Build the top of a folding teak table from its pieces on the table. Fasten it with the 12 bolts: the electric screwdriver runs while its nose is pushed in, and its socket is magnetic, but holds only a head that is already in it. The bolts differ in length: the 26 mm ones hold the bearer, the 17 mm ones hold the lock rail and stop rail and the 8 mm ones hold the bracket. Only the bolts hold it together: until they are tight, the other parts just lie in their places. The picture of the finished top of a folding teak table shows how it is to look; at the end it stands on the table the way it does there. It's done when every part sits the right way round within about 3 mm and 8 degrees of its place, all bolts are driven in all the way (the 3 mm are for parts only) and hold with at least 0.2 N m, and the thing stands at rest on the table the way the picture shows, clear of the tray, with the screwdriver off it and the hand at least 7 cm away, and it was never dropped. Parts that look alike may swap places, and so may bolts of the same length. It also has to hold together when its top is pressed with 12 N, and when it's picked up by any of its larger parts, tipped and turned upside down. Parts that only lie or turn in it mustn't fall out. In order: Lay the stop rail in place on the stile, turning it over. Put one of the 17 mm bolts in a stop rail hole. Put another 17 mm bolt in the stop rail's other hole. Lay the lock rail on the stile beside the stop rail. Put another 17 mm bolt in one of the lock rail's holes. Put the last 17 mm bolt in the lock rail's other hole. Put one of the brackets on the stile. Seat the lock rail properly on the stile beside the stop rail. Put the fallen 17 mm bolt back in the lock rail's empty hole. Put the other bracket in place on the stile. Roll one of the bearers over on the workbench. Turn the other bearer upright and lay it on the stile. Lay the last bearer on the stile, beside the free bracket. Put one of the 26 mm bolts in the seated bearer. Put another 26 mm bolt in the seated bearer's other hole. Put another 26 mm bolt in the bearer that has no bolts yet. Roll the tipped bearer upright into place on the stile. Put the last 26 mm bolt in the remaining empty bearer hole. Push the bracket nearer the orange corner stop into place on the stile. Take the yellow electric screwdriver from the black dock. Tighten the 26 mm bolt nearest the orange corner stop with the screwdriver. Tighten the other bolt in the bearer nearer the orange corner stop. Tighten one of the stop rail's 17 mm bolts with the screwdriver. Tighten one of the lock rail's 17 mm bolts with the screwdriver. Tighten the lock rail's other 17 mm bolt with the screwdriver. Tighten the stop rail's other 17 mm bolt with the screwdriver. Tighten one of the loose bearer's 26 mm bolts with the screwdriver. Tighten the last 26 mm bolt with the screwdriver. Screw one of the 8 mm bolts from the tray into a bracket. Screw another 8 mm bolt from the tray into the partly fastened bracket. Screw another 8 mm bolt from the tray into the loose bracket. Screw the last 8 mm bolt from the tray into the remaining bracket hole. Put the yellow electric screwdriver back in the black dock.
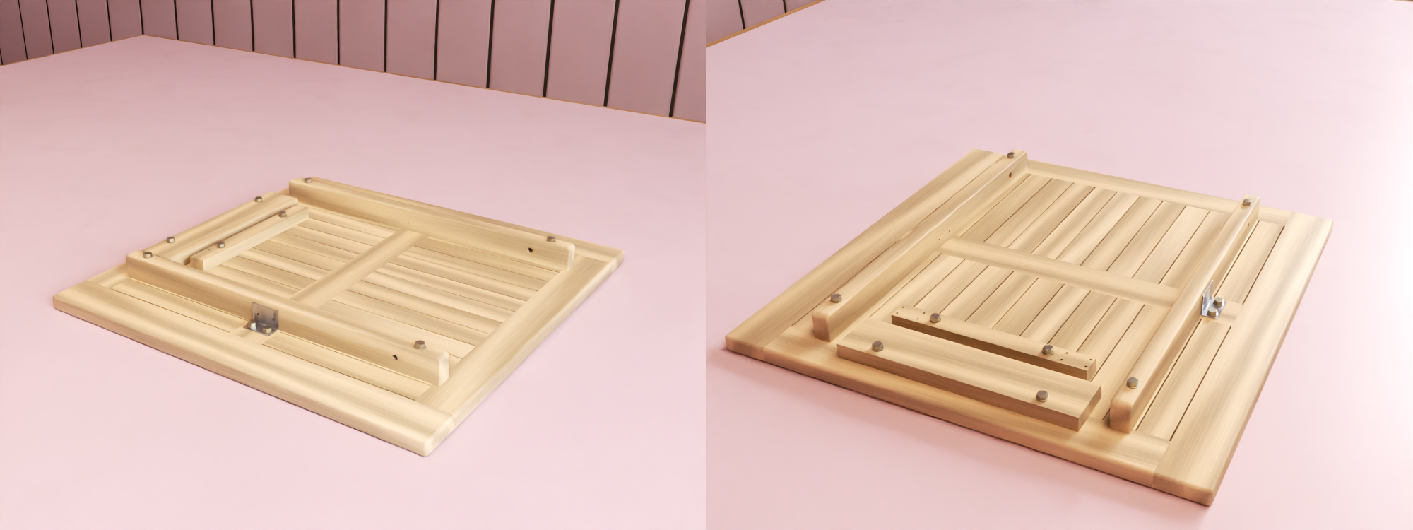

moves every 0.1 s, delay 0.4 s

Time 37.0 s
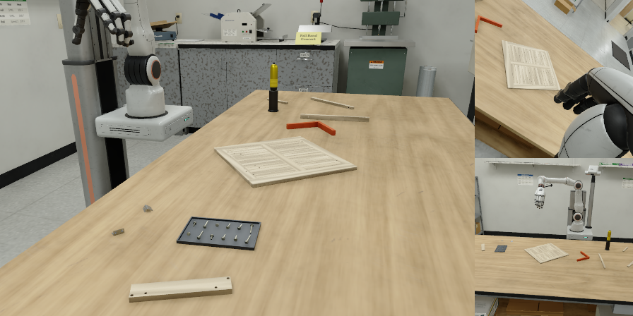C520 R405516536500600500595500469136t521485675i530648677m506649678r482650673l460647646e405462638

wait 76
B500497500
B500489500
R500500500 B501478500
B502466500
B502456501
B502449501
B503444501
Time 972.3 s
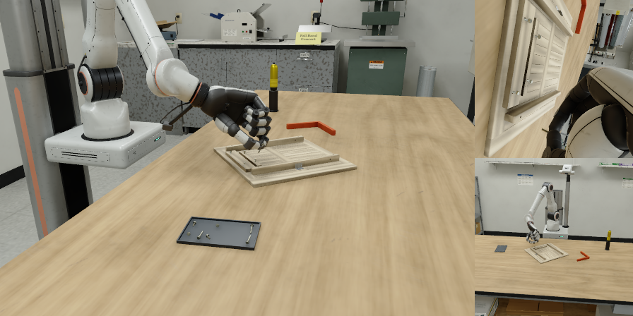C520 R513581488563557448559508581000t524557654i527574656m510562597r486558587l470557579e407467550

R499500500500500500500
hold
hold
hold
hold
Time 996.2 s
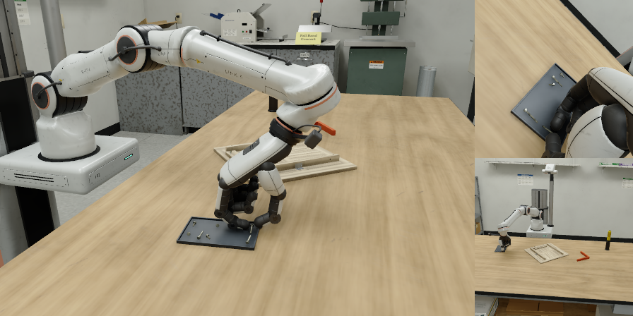C520 R503602424510599499401510506000t524552655i526581657m509562605r486557593l470556585e443519483

Rt500504501i500496501
hold
R499502501i500495500
Rt500504500i500496500
hold
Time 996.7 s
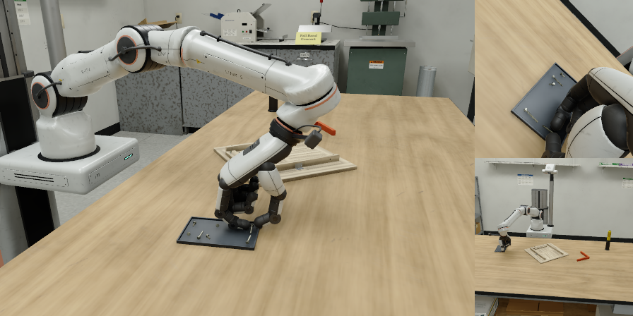C520 R503602424510599498401510506000t524553654i526581656m509562605r486557593l470556585e444519483

Rt500499500i500499499
Rt501502499i501496498m500500498r500500498l500500498
Ri501495498m500500495r500500496l501500496
hold
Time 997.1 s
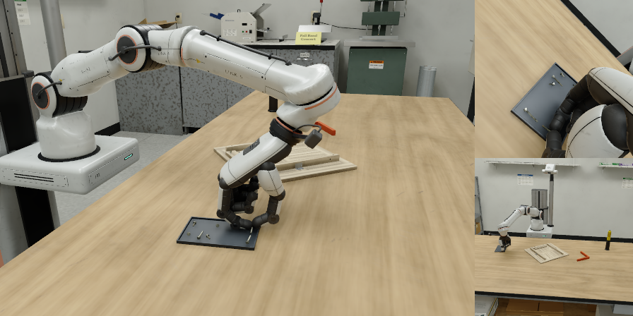C520 R503602424510599498401510506000t524557654i526576657m509561605r486557593l470556585e444519483

Ri500497499m500500495r500500496l501501496
Rm500500496r500500496l500501496
R499500501m500500496r500500496
R499497501m500500496r499501496l500500497
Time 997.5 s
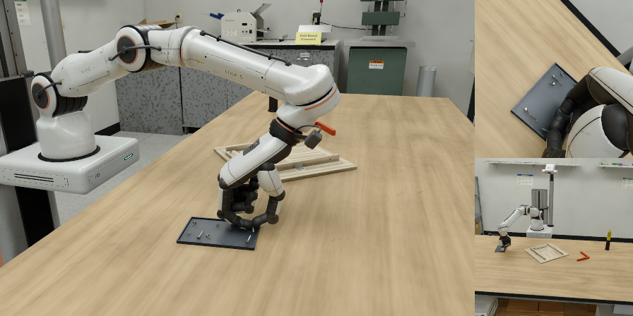C520 R503602424510599498401510506000t524557654i527574656m509561603r486557592l470556583e443519483

R500492500m500501496l500501497
R500486500r499502498
R499484501i500498499l500501499
R499485501
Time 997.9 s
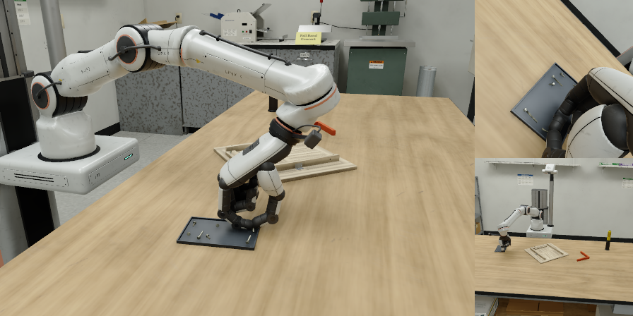C520 R503602424510599499401510506000t524557654i527573656m509562597r486557586l470557578e443518483

R499491500t500502499
R499496500m500500501
hold
hold
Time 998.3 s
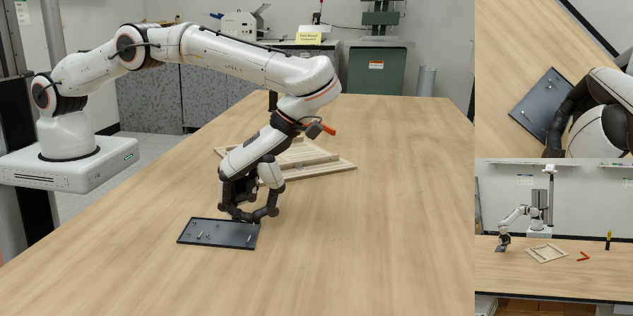C520 R503597424510599499401510506000t525557654i527573656m509563593r486559583l470558575e443517483

hold
hold
hold
hold
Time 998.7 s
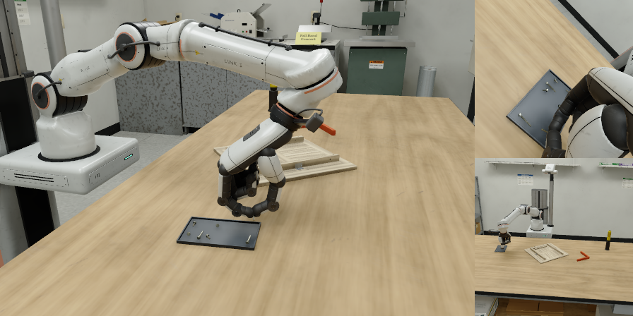C520 R503595424510599499401510506000t525557654i527573656m509563594r486559583l470558575e443517483

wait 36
R499499501
R501499504501500499500i500499499l500500501
R504498508502501498500m500500501r500500501
R509496515503502496500t500501499m500500502l500499501
R514495522505503494500r500500502l501499501
R518495529507505493500m500500502l501499501
R520495533508506492500i500499500r500500501l501500501
R523494535509506491500m500500502l500500501
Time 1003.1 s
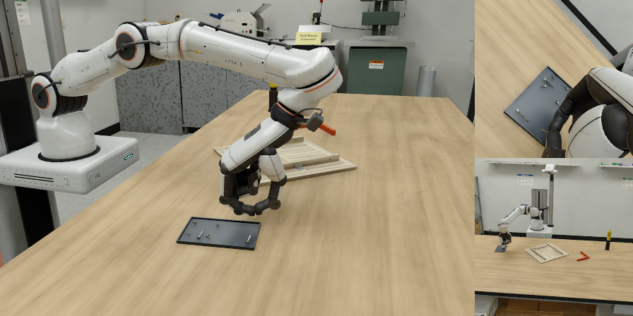C520 R505595426512599501401512507000t525557654i527574656m509562594r486559584l469558576e443517483

R524493536510506491500r500499501
R524493536510507492500l500500501
R523493536511508492500
R522493535511508492500
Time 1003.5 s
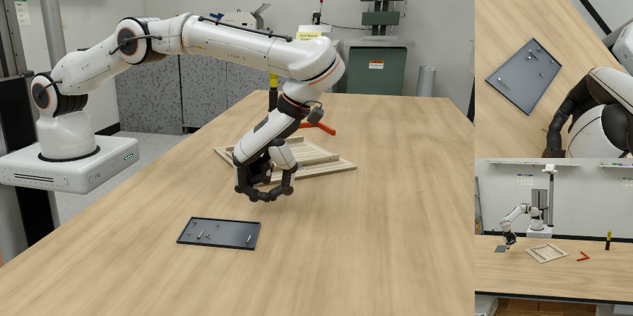C520 R514593440523597509404521516000t524557654i527574656m509562596r486559586l470557577e443515485

R522494535511508492500
R523494536511509493500
R524494536511509493500
R524494536512509493500
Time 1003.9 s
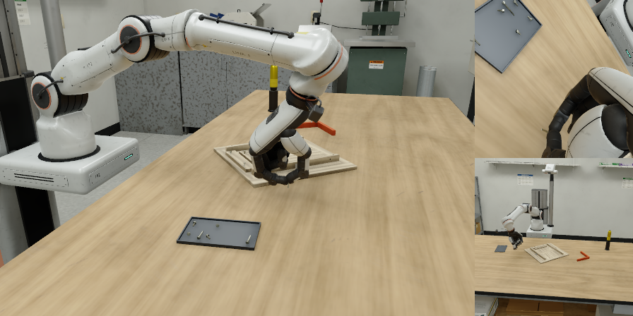C520 R526590456535592519409529531000t524557654i527574656m509562597r486558587l469557578e444514488

R523494537513509494500t500501500
R524494537513510494500
R524494537513510495500
R523494536513510495500
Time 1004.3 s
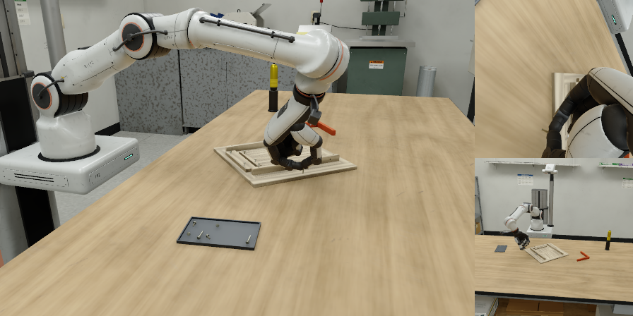C520 R537588472547584527417531547000t524557654i527574656m509562597r486558587l469557578e445512490

R523494535513511496500
R523494536513511496500
R524494536514511497500
R522495532513510497500
